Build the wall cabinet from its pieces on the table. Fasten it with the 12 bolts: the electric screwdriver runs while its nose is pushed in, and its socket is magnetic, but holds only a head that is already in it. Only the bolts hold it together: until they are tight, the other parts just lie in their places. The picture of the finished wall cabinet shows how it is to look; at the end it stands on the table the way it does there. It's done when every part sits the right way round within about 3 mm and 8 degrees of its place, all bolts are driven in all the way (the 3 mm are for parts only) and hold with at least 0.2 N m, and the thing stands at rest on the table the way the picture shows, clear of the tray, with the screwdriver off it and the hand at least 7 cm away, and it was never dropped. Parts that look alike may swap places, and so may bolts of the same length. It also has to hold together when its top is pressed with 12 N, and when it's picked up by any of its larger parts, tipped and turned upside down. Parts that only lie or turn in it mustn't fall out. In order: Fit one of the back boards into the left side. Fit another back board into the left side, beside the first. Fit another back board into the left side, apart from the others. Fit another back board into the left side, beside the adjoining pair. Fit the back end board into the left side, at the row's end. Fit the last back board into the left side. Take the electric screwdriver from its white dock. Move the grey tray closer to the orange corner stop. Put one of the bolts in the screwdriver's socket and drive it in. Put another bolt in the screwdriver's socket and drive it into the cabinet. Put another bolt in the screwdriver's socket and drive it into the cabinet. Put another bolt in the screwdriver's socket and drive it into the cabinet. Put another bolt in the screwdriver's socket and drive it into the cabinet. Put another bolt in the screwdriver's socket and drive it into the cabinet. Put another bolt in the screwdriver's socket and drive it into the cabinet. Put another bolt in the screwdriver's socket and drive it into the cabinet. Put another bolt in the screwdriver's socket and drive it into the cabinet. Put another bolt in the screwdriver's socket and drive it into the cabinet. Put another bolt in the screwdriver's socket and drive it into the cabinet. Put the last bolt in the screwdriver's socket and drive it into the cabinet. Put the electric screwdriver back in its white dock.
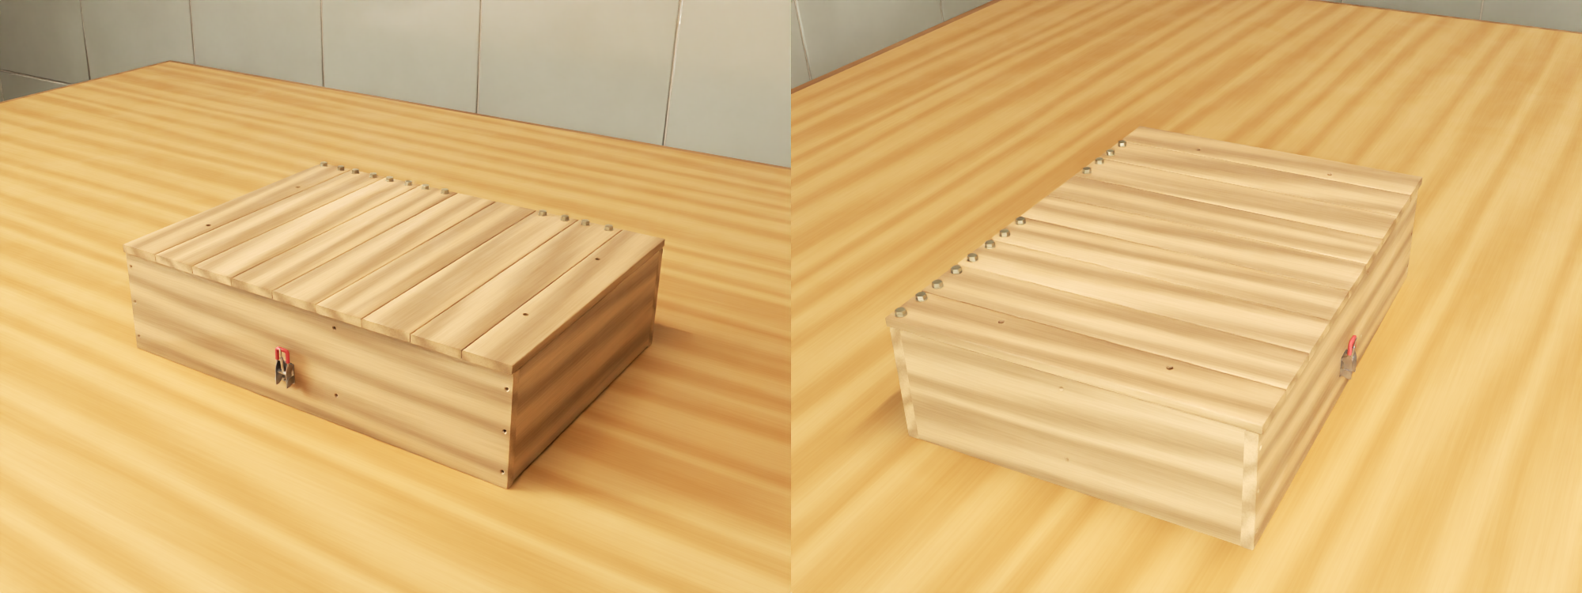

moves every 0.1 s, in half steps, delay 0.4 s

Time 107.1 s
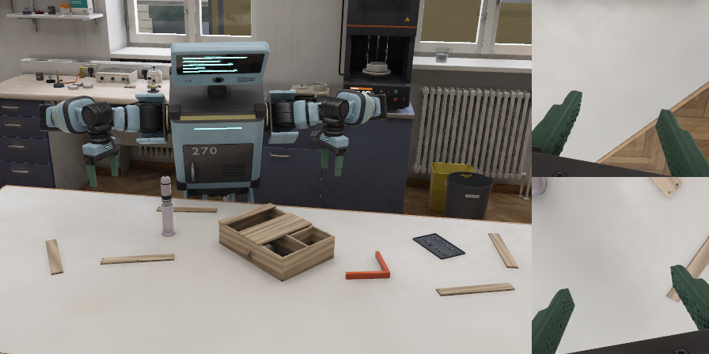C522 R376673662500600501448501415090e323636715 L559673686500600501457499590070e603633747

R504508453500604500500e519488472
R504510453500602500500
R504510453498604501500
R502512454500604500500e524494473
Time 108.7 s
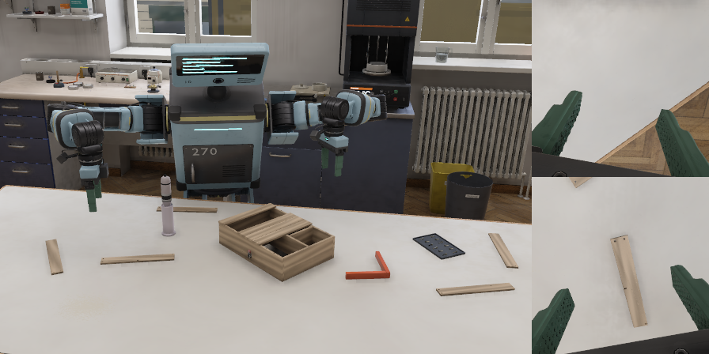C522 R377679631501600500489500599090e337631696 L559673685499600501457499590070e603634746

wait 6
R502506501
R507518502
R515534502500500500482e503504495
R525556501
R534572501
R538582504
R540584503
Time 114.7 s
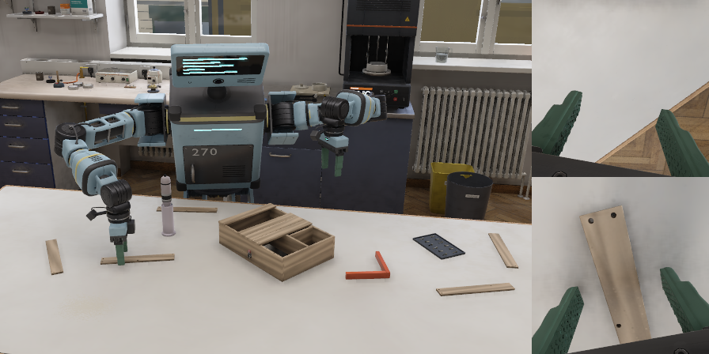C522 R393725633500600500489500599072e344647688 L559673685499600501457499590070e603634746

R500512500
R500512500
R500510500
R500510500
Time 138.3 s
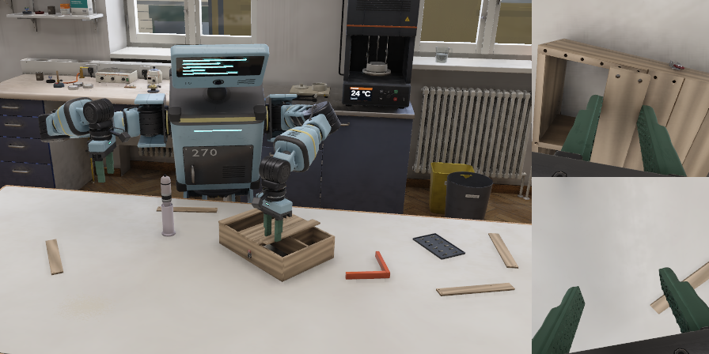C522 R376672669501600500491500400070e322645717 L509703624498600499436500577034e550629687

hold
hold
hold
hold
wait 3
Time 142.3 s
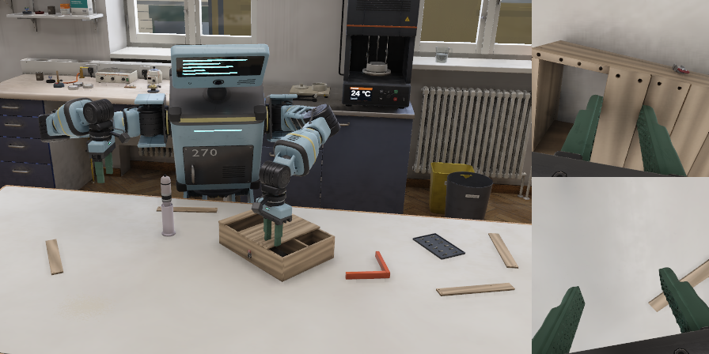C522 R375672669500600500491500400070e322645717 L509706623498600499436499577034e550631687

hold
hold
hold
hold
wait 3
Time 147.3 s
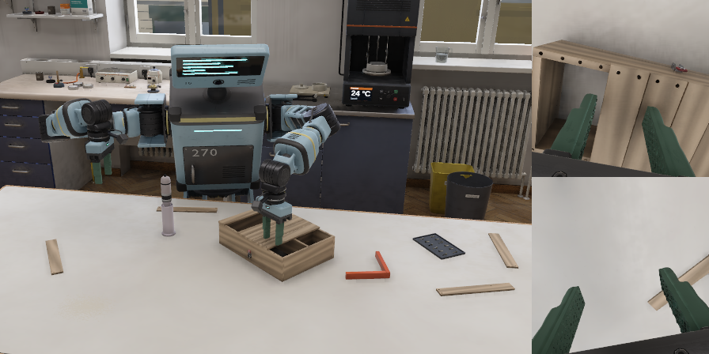C522 R374673666500600501486501401070e322645716 L509704623498600499436499577044e550630687

R457512406498552501500 L557468571502508499500e571462555
R456510408498552501500 L562472580502508499500e582474562
R456508408498552501500 L565472584502508499500e589496567
R460508407499550502500 L566470581502510499500e588510571
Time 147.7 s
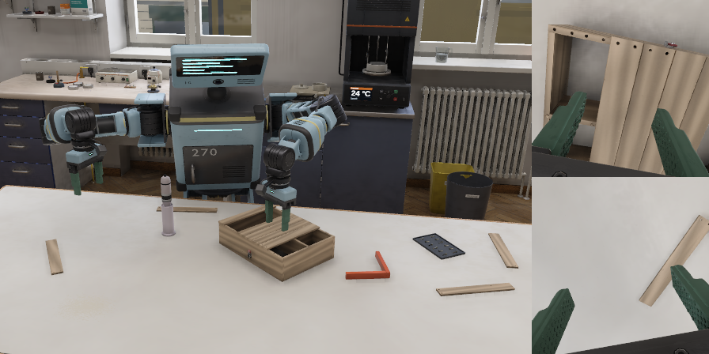C522 R366675648501600501455501411090e325645710 L514694629498600499439500579069e555623691

R464510408499548502500 L567472583502510499500e583518575
R470506421498542501500 L566470581502508499500e576524579
R477504446498530501500 L564468582502508499500e569528578
R485504469499518502500 L562466582502508499500e564534580
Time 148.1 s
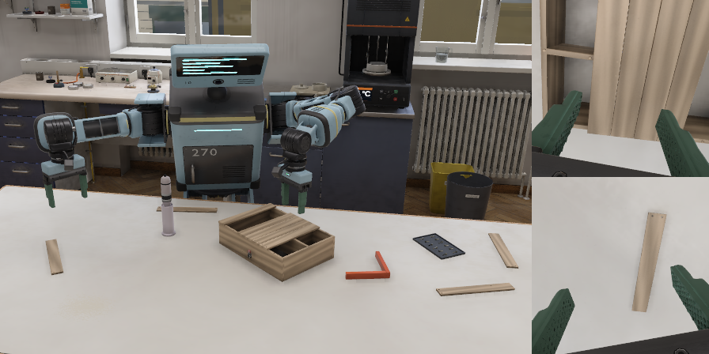C522 R356677629501600501424502435090e332645700 L527687646499600499444500583070e573618704

L566468581502510499500
L566476581504508499500
R499498498498500501500 L563474578501508498500e539538581
L554476566501508498500
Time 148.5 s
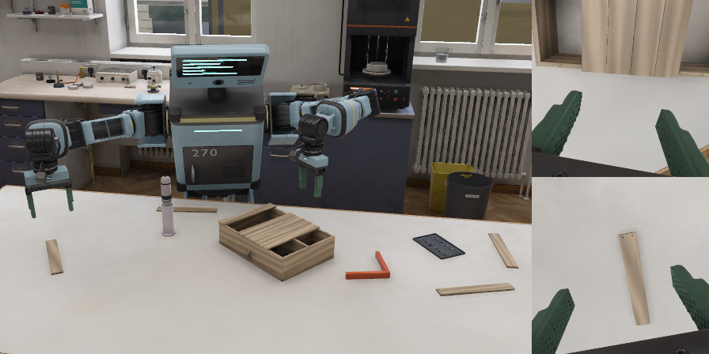C522 R350678614501600501409502458090e343644689 L541680664499600499450500586070e590623721

L540484547502506499500
L524490527
L510498512
hold
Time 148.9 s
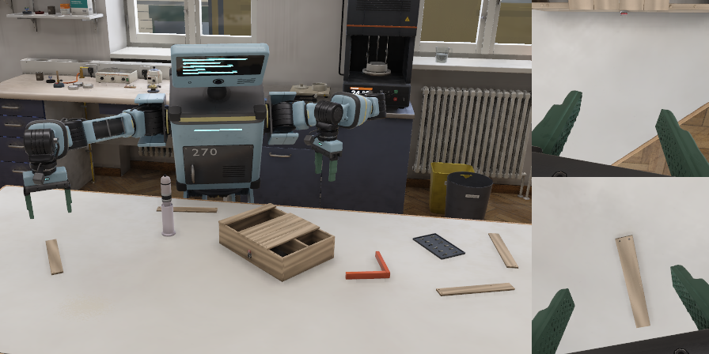C522 R350679614501600500409501459090e345643688 L555674681499600500455500589070e601631739

L500500500
hold
hold
hold
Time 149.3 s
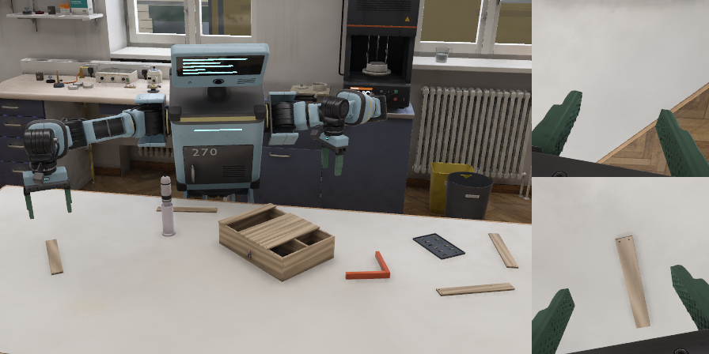C522 R350679613501600500409501459090e345643688 L559673686499600500457500590070e603634747

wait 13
R499504502
R497518505
R494538508500500500482
R489568511
R484590517
R483602521500502500500
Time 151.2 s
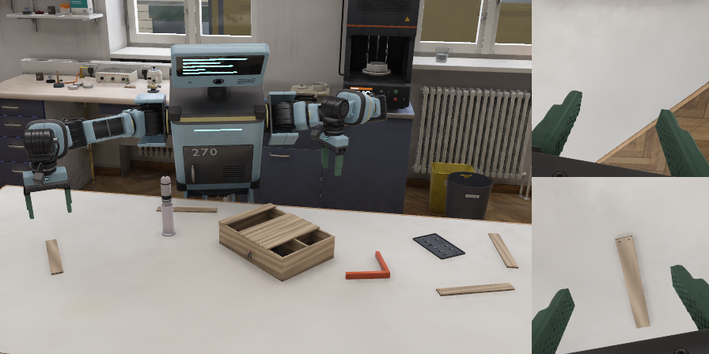C522 R350679614500600500409501459090e344643688 L559672686499600500457499590070e603634747

R485602521
R489598520
R492588517
R495578512
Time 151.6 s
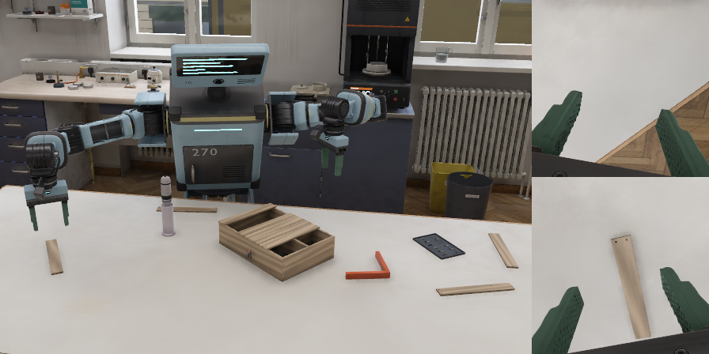C522 R348693616500600500409500459072e340649692 L559672686499600500457499590070e603634747

R497562505
R500544500
R500526500
R500512500
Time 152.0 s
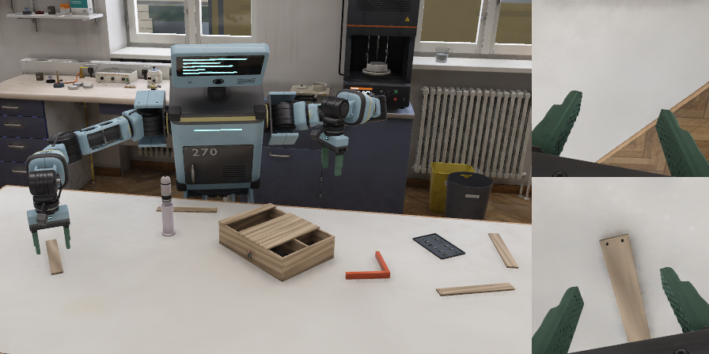C522 R345714620500600500408500460072e336658697 L559672686499600500457499590070e603634747

hold
R500500500
hold
hold
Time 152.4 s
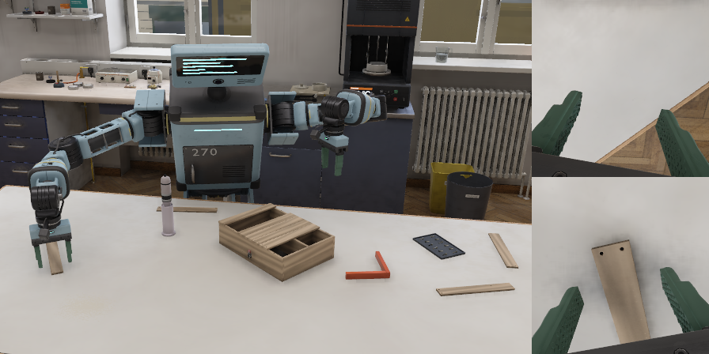C522 R345724621500600500408500460072e336662697 L559672686499600500457499590070e603634747

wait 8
R500494500
R500484500
R500466500
R501448498
R504434491
R506422486500502500518
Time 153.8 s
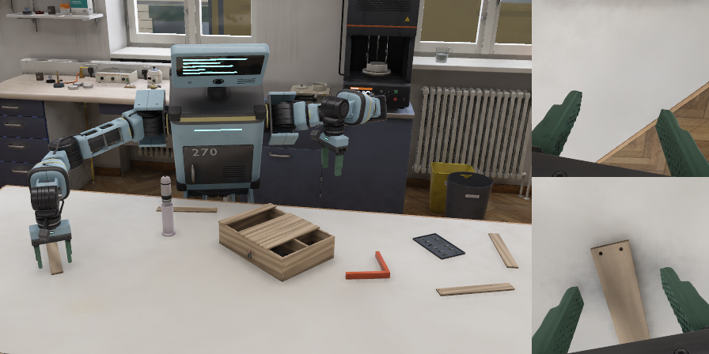C522 R345723621500600500408500460072e336662697 L559672686499600500457499590070e603634747

R510414476
R514406467500500500500e530456465
R518404466
R518402468
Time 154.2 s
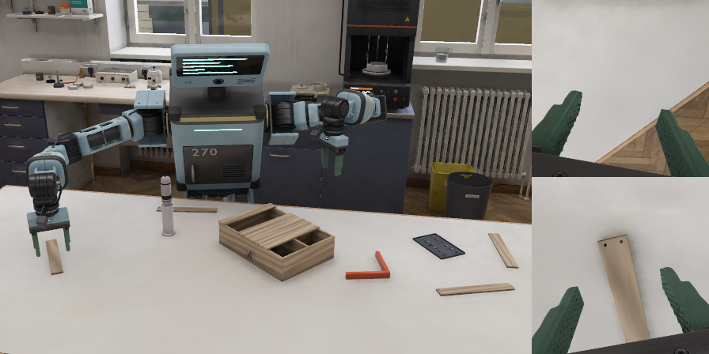C522 R345711620500600500408500460072e336658697 L559672686499600500457499590070e603634747

R518406466
R515412465
R513430472
R508452483
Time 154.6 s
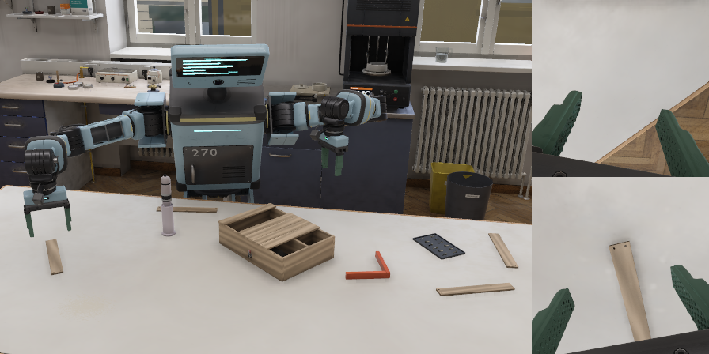C522 R348691613501600500408501461090e341649690 L559673686500600500457499590070e603635746

R502476491
hold
hold
R500500500
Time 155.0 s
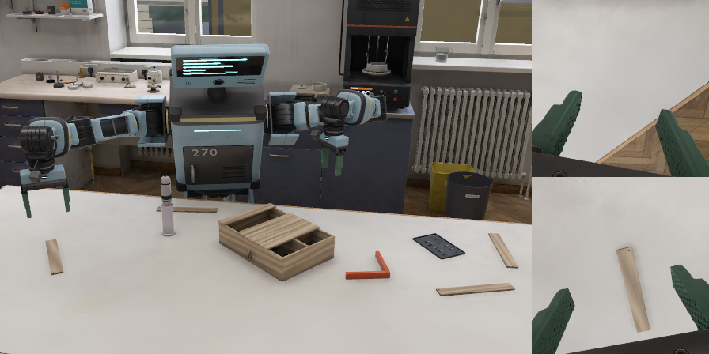C522 R351675607501600500408501461090e353639682 L560672686500600500457499590070e603635746

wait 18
R499512504
R498528509500500500482
R492554517
R487576527
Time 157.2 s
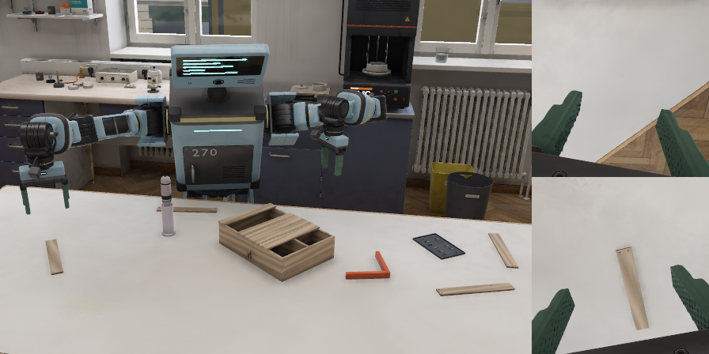C522 R351672606500600500408500461090e356637680 L559672686499600500457499590070e603635746

R482590532
R482594532
R482594532
R482594532
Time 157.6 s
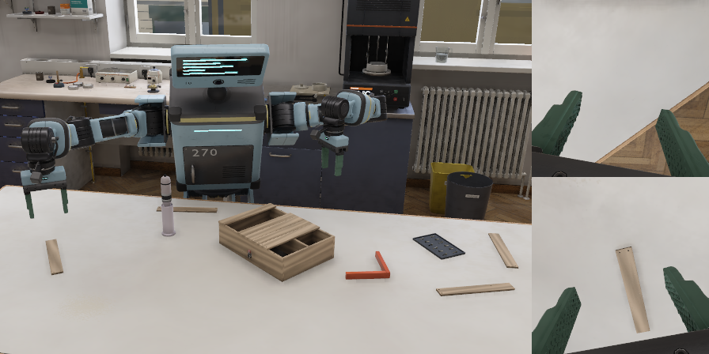C522 R351678608500600500408500460072e351641683 L560672686499600500457499590070e603635746

R484592531
R487586527
R492574517
R498564507
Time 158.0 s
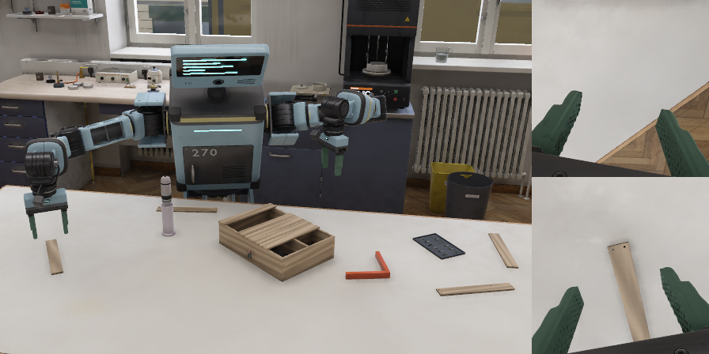C522 R347698615500600500408500461072e340652691 L559672686499600500457499590070e603635747

R501548502
R500532500
R500516500
hold
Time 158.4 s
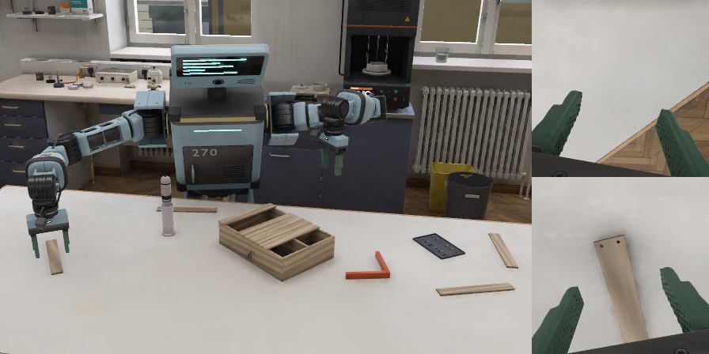C522 R344717621500600500408500461072e336659697 L559672686499600500457499590070e603635747

R500500500
hold
hold
hold
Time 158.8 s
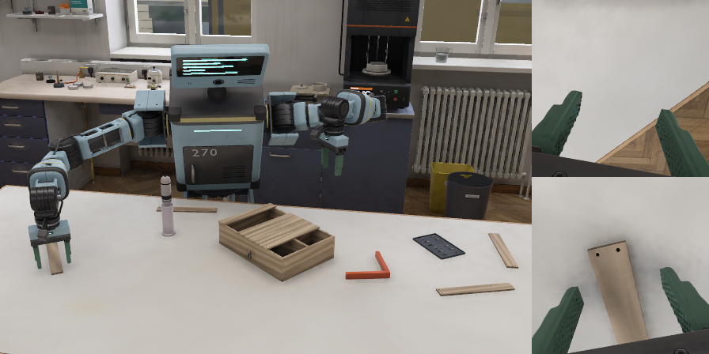C522 R344724621500600500408500461072e336662697 L559672686499600500457499590070e603635746

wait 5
R500500500500500500478
R502502501
R504504501
R504506501
R504510499
R502512499
R502512499
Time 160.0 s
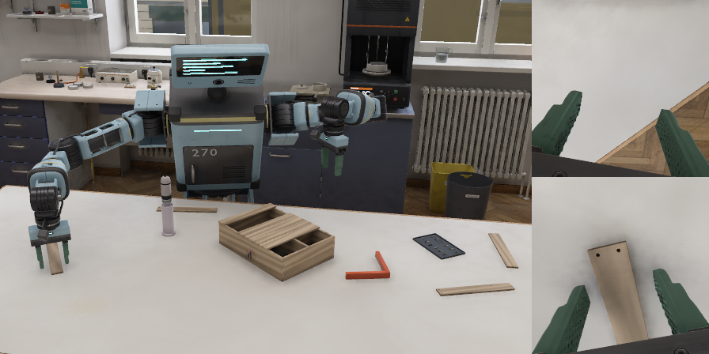C522 R344725621500600500408500461053e336662697 L559672686499600500457499590070e603635746

R500512500
R500512500
R500500500
hold
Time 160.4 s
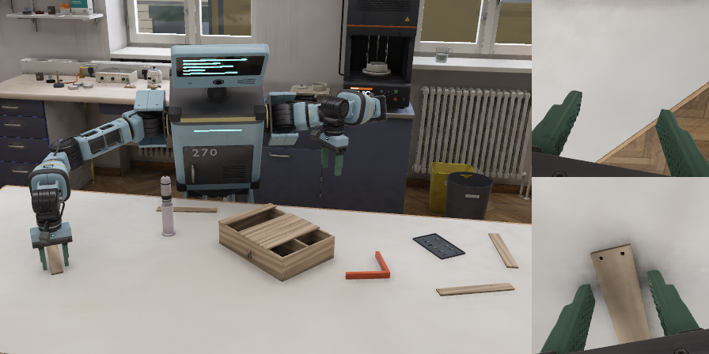C522 R345726621500600500408500461050e337663697 L559672686499600500457499590070e603635746

hold
hold
hold
hold
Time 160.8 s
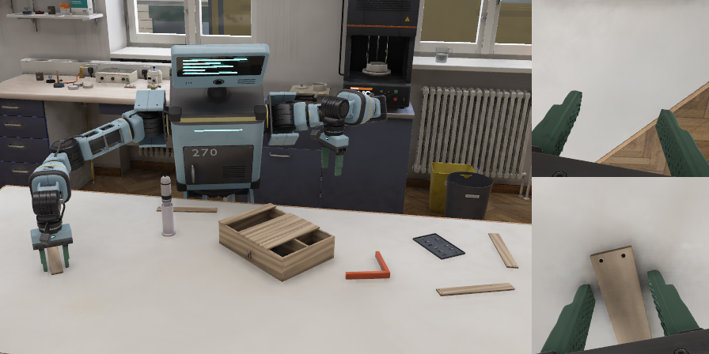C522 R345727621500600500408500461050e337663697 L560672686499600500457499590070e603635746

hold
R500498500
R500496500500500500480
R500496500
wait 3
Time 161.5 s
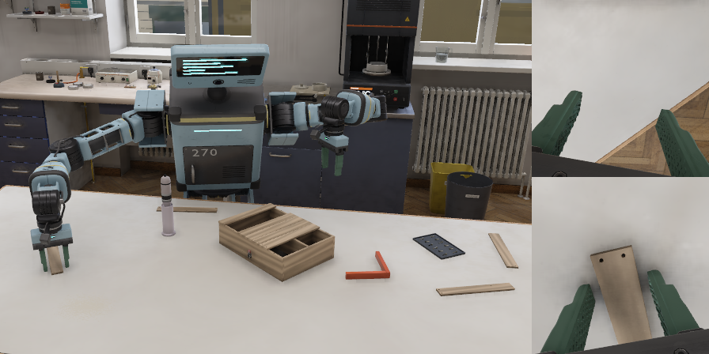C522 R345727621500600500408500461050e337663697 L559672686499600500457499590070e603635746

R500500500500500500495
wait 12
R500494500
R500484500
R502466501500504500500
R508448500500510500500
R525440499500520500500
